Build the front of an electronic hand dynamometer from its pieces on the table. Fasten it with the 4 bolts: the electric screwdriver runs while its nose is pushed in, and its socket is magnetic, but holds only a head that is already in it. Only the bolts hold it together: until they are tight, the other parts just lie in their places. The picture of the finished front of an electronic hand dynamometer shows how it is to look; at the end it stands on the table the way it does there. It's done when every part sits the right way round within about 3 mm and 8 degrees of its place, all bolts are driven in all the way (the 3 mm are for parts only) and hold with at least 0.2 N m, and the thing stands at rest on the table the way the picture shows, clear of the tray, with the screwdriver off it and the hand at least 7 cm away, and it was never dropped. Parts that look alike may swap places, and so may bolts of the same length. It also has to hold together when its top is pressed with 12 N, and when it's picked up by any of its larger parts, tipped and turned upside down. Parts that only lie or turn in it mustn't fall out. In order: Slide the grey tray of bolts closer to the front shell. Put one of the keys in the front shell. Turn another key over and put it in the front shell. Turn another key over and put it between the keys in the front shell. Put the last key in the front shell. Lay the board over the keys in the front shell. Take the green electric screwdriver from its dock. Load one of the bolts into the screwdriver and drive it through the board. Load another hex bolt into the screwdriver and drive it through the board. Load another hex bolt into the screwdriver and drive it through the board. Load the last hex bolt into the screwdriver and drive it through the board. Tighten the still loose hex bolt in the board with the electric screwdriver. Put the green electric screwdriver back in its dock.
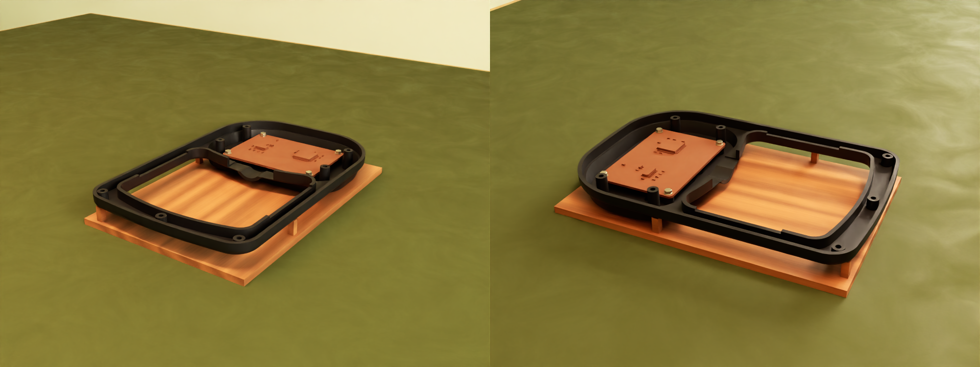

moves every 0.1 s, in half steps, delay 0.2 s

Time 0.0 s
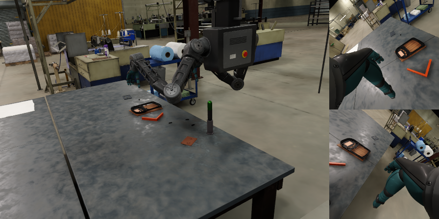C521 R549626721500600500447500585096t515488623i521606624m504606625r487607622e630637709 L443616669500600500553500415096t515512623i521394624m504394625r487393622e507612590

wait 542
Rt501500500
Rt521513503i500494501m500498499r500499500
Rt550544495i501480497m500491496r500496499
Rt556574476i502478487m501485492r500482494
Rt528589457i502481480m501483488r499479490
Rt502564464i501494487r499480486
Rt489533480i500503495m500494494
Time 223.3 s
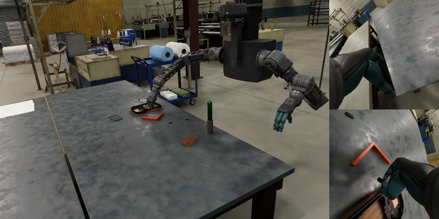C521 R462682728476592531456518412000t518536606i519555607m506544564r490542557e544599791 L639641525500600500583500555096t515512623i521394624m504394625r487393622e715637591

R425498569507530512500
R425498569507532512500
R431504565507530512500i500497499
R444520549506522510500
R462536532504514506500
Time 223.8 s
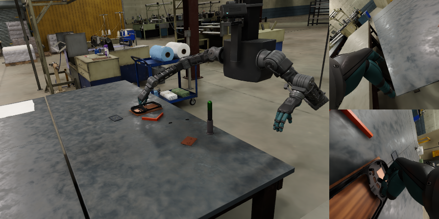C521 R440682749478587544429517431000t518536606i519554607m506544565r490542558e542606786 L639641525500600500583500555096t515512623i521394624m504394625r487393622e715637591

R481540513
R494532502
R500516500
hold
hold
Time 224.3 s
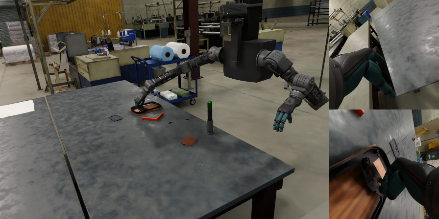C521 R433689755479585548423515438000t518536606i519554607m506544565r490542558e540615780 L639641524500600500583500555096t515512623i521394624m504394625r487393622e715637591

hold
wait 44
R498504500500502500500
R496508502
R496510502500502500500
R496508502500502500500
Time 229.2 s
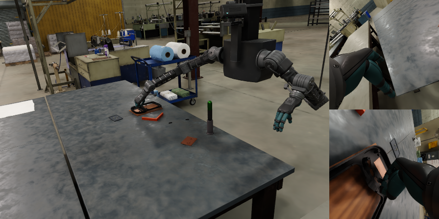C521 R433690755479585548423515439000t518536606i519554607m506544565r490542558e540615780 L639641525500600500583500555096t515512623i521394624m504394625r487393622e715637591

R498508500500502500500
R500508498t500504498
hold
R502502498i500497499
R502500498i501497499
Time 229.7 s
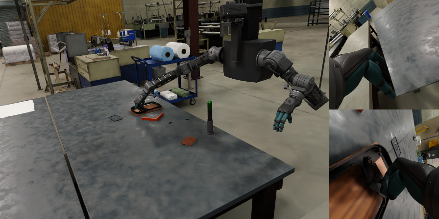C521 R433692755480585548422515440000t517536606i519554607m506544565r490542558e540617778 L639641524500600500583500555096t515512623i521394624m504394625r487393622e715637591

R502500498t501504498
R502500498
R504502498
R502502498
R502504498
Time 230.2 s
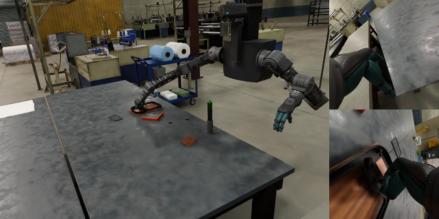C521 R433692754480585548422515440000t518537606i520553607m506544565r490542558e540617778 L639641525500600500583500555096t515512623i521394624m504394625r487393622e715637591

hold
R502504500i500497498
R502504500
hold
hold
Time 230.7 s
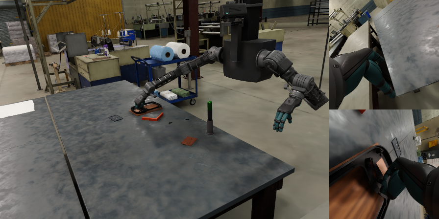C521 R433693754480585548422515440000t517537606i519553607m506544565r490542558e540617778 L638641525500600500583500555096t515512623i521394624m504394625r487393622e715637591

hold
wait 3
Ri500498499m500500501r500500501
Rt500499500i500502500m500499504r500499504
Rt500496501i499506501r500498507
Rt500495501i499507500m500500503r500499507
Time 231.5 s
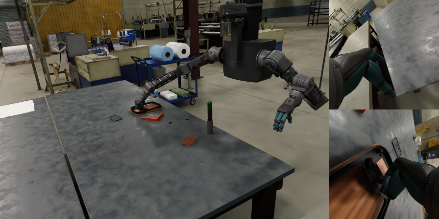C521 R433693754480585548422515440000t517538605i519554607m506544566r490542559e540617778 L638641525500600500583500555096t515512623i521394624m504394625r487393622e715637591

Rt500495502m500500502
Rt501496502i500502500m500500502
Rt501496502m500500502
Rm500500502
Rm500500502
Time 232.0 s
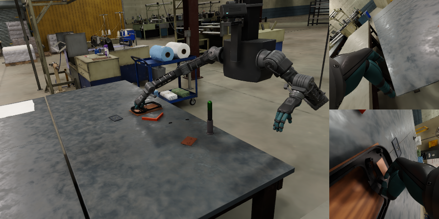C521 R433693754480585548422515440003t517534606i518561608m506543571r490541566e540617778 L638641525500600500583500555096t515512623i521394624m504394625r487393622e715637591

Rt501498501m500500502
Rm500500502
hold
Rt501499501
hold
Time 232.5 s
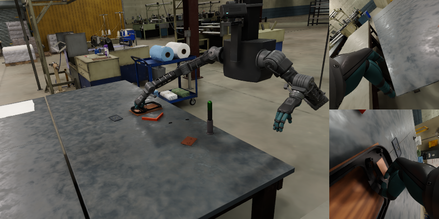C521 R433693754480585548422515440005t517532606i518561608m506543574r490541566e540617778 L638641525500600500583500555096t515512623i521394624m504394625r487393622e715637591

Rt501500501
R500498500
R500492500
R500484498
R500480498t501501500
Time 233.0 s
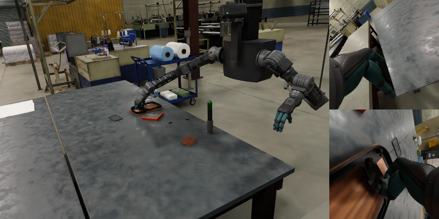C521 R433692754480585548422515440005t518532607i518561608m506543574r490541566e540617778 L639641525500600500583500555096t515512623i521394624m504394625r487393622e715637591

R498478500
R498478502t500501499
R500484502
Rt499501499
hold
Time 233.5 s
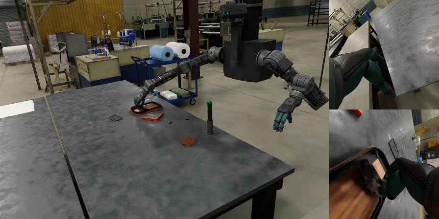C521 R433687754479585548422515440004t519533607i518561608m506543574r490541566e540615780 L639641524500600500583500555096t515512623i521394624m504394625r487393622e715637591

R500500498
Rt499500500
hold
hold
Rt500499500
hold
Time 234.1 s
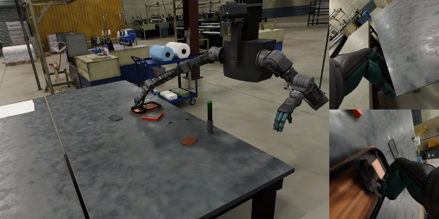C521 R433687754480585548422515440003t517534606i518561608m506543574r490541566e540614780 L639641525500600500583500555096t515512623i521394624m504394625r487393622e715637591

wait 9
R500486500
R500468500t501501500
R508460506498502500500e503466522
R517468515
R531480523492508498500t500499500
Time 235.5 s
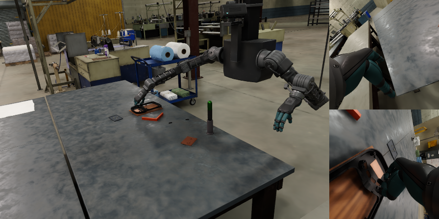C521 R434684754480585548422515440004t517533606i518561608m506543574r490541566e540613781 L639641524500600500583500555096t515512623i521394624m504394625r487393622e715637591

R543488532482518497500i500501500
R558496543476524497500
R574504554474526497500t499498500
R581506556472526497500
R584506554472528497500t499498500i499501500
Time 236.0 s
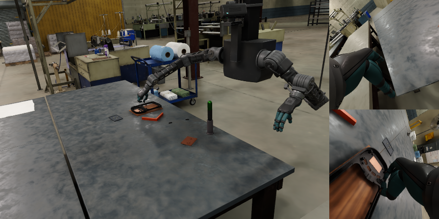C521 R443679760485590540416510447005t518533606i518562608m506543574r490541566e545598791 L639641524500600500583500555096t515512623i521394624m504394625r487393622e715637591

R586506554470528495500
R587510556470528495500t500498500
R585510558472528495500i500501500
R584512554472528495500
R568516545474526495500t501499501
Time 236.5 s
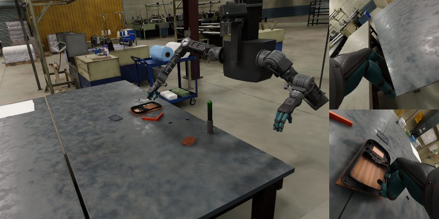C521 R465681774495598519405502468008t517530606i518563608m507543574r490541566e549568795 L639641524500600500583500555096t515512623i521394624m504394625r487393622e715637591

R550520536480520495500
R533526524488512497500t501500500
R521532515
R512540509
R504544506t500501500
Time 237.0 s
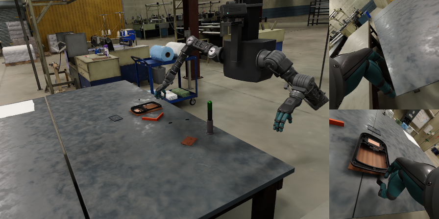C521 R481685784500600500401500486009t518529607i518563608m507543574r490541566e561568802 L639641525500600500583500555096t515512623i521394624m504394625r487393622e715637591

R498542502
R498536500t500501499
R498524500t499501499
hold
hold
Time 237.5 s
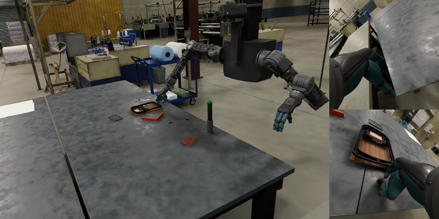C521 R482696785500600500401500487008t518530606i518563608m507543574r490541566e561578803 L639641524500600500583500555096t515512623i521394624m504394625r487393622e715637591

hold
hold
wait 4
R502502502
R502504502t500499500
R500504502
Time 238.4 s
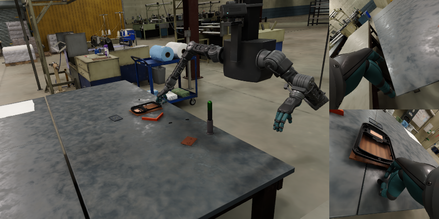C521 R482697785500600500401500487008t517531606i518563608m507543574r490541566e561579803 L639641525500600500583500555096t515512623i521394624m504394625r487393622e715637591

R500506500
R500506500
R500506500
R500500500
hold
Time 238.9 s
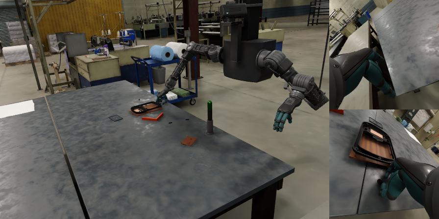C521 R482698785500600500401500487008t517530605i518563608m507543574r490541566e561580803 L639641525500600500583500555096t515512623i521394624m504394625r487393622e715637591

hold
hold
Rt501500500
hold
Rt501501500
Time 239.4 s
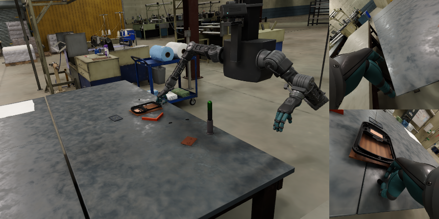C521 R482698785500600500401500487008t517530605i518563608m507543574r490541566e561580803 L639641525500600500583500555096t515512623i521394624m504394625r487393622e715637591

hold
hold
hold
R502500500
R506500500
R508502500t500499501
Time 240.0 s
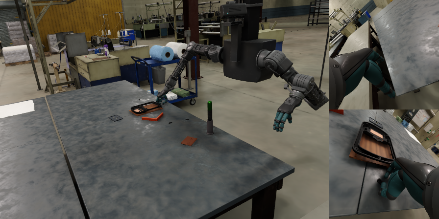C521 R482698785500600500401500487007t518531605i518563608m507543574r490541566e561580803 L639641525500600500583500555096t515512623i521394624m504394625r487393622e715637591

R508502500t499499501
R506502500
R506502500
R508502502
R508502502t500498501
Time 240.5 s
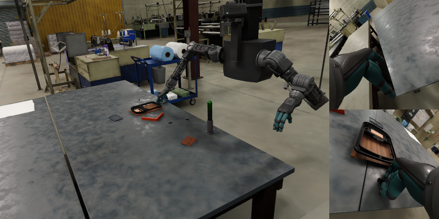C521 R483698785500600500401500487007t517532605i518563608m507543574r490541566e562580803 L639641525500600500583500555096t515512623i521394624m504394625r487393622e715637591

hold
Rt500498501
Rt500500501
hold
hold
hold
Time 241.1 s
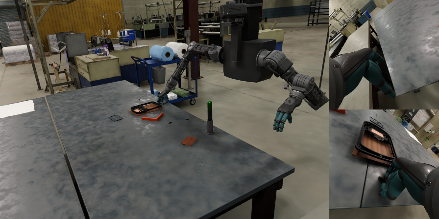C521 R484698786500600500401500487009t517530607i518563608m507543574r490541566e563580804 L639641525500600500583500555096t515512623i521394624m504394625r487393622e715637591

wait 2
R500496500
R500486500
R496480504
R492478510
R487480515
R485482519
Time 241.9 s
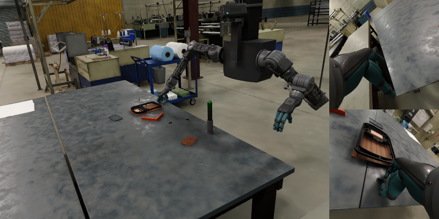C521 R484696786500600500401500487008t517530607i518563608m507543574r490541566e563578804 L639641525500600500583500555096t515512623i521394624m504394625r487393622e715637591

R489488516
R494494508
hold
hold
hold
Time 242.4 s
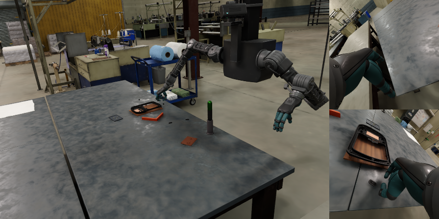C521 R481692789500600500401500487008t517530607i518563608m507543574r490541566e561574803 L639641525500600500583500555096t515512623i521394624m504394625r487393622e715637591

hold
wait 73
R500496500
R500482500
R500470500
R500470500
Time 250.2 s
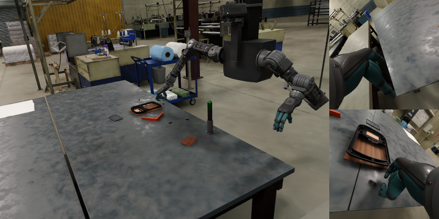C521 R481692789500600500401500487008t517530607i518563608m507543574r490541566e561574803 L639641524500600500583500555096t515512623i521394624m504394625r487393622e715637591

R500476500
R500488500
hold
hold
hold
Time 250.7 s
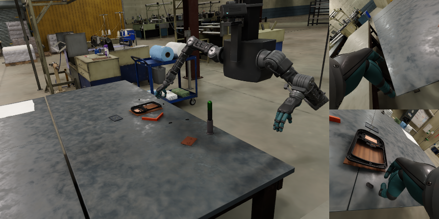C521 R481686789500600500401500487008t517530607i518563608m507543574r490541566e562568802 L639641525500600500583500555096t515512623i521394624m504394625r487393622e715637591

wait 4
B500500495
B500500482
B500500464
B500500447
B500500438
B500500438
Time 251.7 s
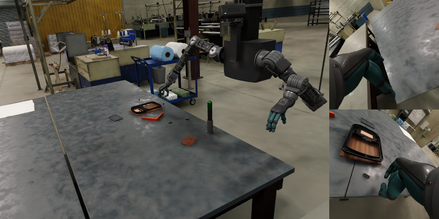C521 R489686800500600500400500494008t517530607i518563608m507543574r490541566e568568806 L628641525500600500587500550096t515512623i521394624m504394625r487393622e710637587

B500500446
B500500460
B500500479
hold
hold
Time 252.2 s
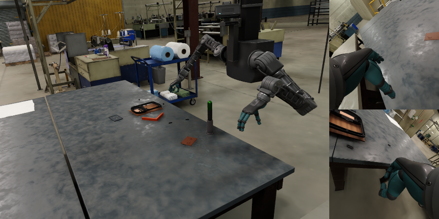C521 R514686826500600500401500512008t517530607i518563608m507543574r490541566e594568817 L598641530500600500595500532096t515512623i521394624m504394625r487393622e689637575

hold
hold
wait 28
R498500498
R491502486500498500500
R480504467500496500500
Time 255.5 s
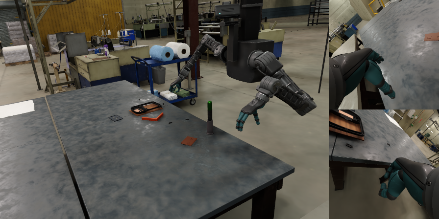C521 R514686826500600500401500513008t517530607i518563608m507543574r490541566e595568818 L598641530500600500595500532096t515512623i521394624m504394625r487393622e688637575

R464510446500492500500
R453512432500490500500
R446514421500488500500
R442512419500488500500
R440512417500488500500
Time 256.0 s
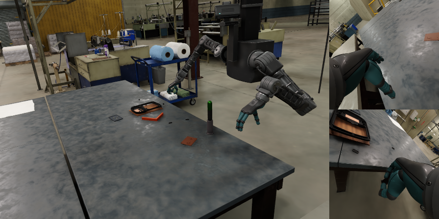C521 R507688816500600500400500508008t517530607i518563608m507543574r490541566e589570817 L598641530500600500595500532096t515512623i521394624m504394625r487393622e688637575

R440512419500490500500
R443512425500490500500
R449510434500490500500
R460508450500492500500
R472504465500494502500
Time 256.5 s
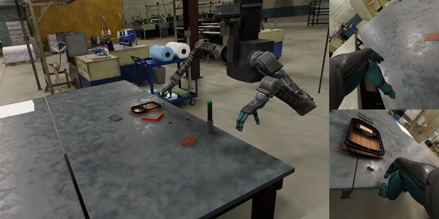C521 R492691795500600500400500498008t517530607i518563608m507543574r490541566e580581815 L598641530500600500595500532096t515512623i521394624m504394625r487393622e688637574

R485502481
hold
hold
hold
hold
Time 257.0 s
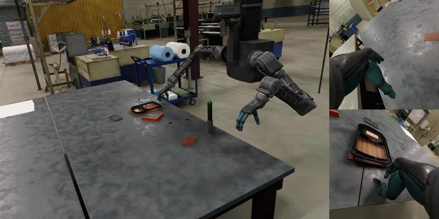C521 R485692787500600500400500493008t517530607i518563608m507543574r490541566e578589814 L598641530500600500595500532096t515512623i521394624m504394625r487393622e688637575

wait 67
R498502500
R498506498500500502500
R498508494
R500510492500500504500
R498510494500498504500
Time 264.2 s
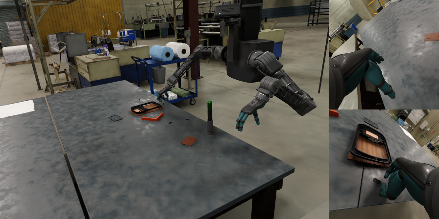C521 R485693787499600500400499493008t517530607i518563608m507543574r490541566e578590814 L598641530500600500595500532096t515512623i521394624m504394625r487393622e688637575

R500510494500498504500
R500510494500500504500
R498510494
R498510496500500502500
R498510500
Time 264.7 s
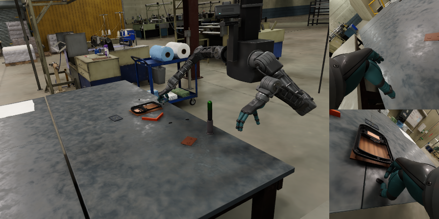C521 R485696785496600500400496493008t517530607i518563608m507543574r490541566e577592814 L598641530500600500595500532096t515512623i521394624m504394625r487393622e688637575

R500510500
R500508500
R500506500
R500506500
R500506500
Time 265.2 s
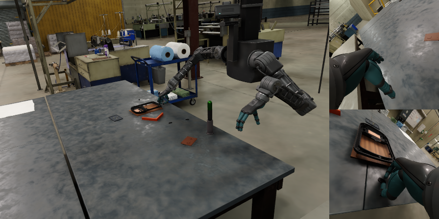C521 R485698785495600500400495493008t517530607i518563608m507543574r490541566e577594813 L598641530500600500595500532096t515512623i521394624m504394625r487393622e688637575

R500506500
R500500500
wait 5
Rt501500500
hold
hold
hold
hold
Rt500500499
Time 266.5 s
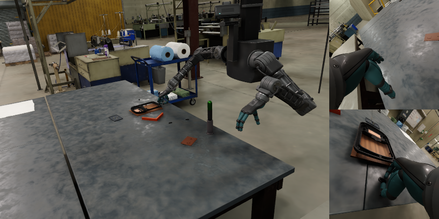C521 R485698785495600500400495493008t518530606i518563608m507543574r490541566e577595813 L598641530500600500595500532096t515512623i521394624m504394625r487393622e688637575

hold
Rt500505500i501495500
hold
Ri500495500
Ri500495500
Rt500499499i500498499r500500499
Rt500501498i501497498m500500498r500500497
R500502500m500500497
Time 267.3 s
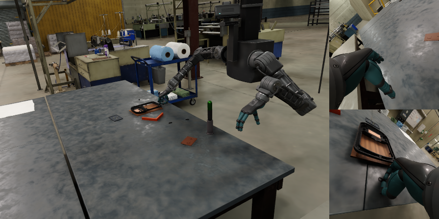C521 R485698785495600500400495493001t518534607i518558609m507543574r490541566e577595813 L598641530500600500595500532096t515512623i521394624m504394625r487393622e688637575

Rt500504499i501496499m500500497r500500497
Rm500500497r500500497
Rt500503500m500500497
Rt500503499m500500497r500500497
Ri500497498m500500497r500501498
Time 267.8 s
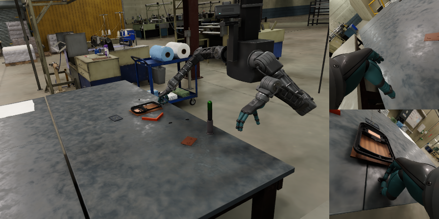C521 R485698785495600500400495493001t518534606i519557608m507543570r490541562e577595813 L598641530500600500595500532096t515512623i521394624m504394625r487393622e688637575

Rr500501498
Rm500501498
hold
hold
hold
